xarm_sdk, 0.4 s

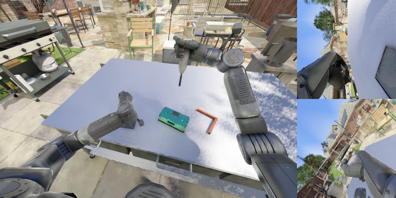R 570 42 439, -39 92 9, 92 39 3, 0, tips 37 65 102, 20 34 73, 5 33 73, -9 28 70, -21 27 69. L 502 295 123, 25 76 -60, -97 18 -16, 0, tips 17 -38 106, 19 -52 108, 7 -43 71, -10 -41 64, -22 -40 58. Base. Head 14 41. Camera 106 19 598, 68 18 -71, 24 -97 -2
right.set_servo_cartesian([570.2, 41.9, 439.2, 18.4, -84.6, -85.5])
right.set_gripper_position(0)
right.move_thumb(36.8, 65.2, 102.0)
right.move_index(19.6, 34.0, 73.2)
right.move_middle(5.5, 32.6, 73.0)
right.move_ring(-8.7, 27.9, 69.8)
right.move_little(-20.8, 27.3, 68.8)
left.set_servo_cartesian([502.1, 295.3, 122.8, -164.5, 51.8, -88.5])
left.set_gripper_position(0)
left.move_thumb(17.5, -38.5, 106.2)
left.move_index(19.1, -51.6, 107.9)
left.move_middle(6.7, -43.1, 71.2)
left.move_ring(-9.5, -40.8, 63.7)
left.move_little(-21.6, -39.8, 57.8)
base.move(0.0, 0.0, 0.0)
head.move(13.9, 41.5)

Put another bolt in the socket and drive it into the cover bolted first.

right.set_servo_cartesian([568.1, 146.1, 442.0, 20.1, -85.0, -87.2])
right.move_thumb(33.1, 72.9, 97.5)
right.move_index(22.4, 44.1, 53.2)
right.move_middle(4.6, 42.5, 55.9)
right.move_ring(-10.6, 41.9, 49.8)
right.move_little(-21.1, 39.2, 46.8)
left.set_servo_cartesian([518.9, 202.4, 139.0, -174.2, 65.2, -111.1])
left.move_thumb(17.5, -39.3, 105.7)
left.move_index(19.5, -50.1, 106.7)
left.move_middle(6.6, -43.3, 71.5)
left.move_ring(-9.5, -40.8, 63.4)
left.move_little(-21.5, -39.9, 57.8)
base.move(0.0, -0.1, 0.0)
head.move(13.7, 41.5)
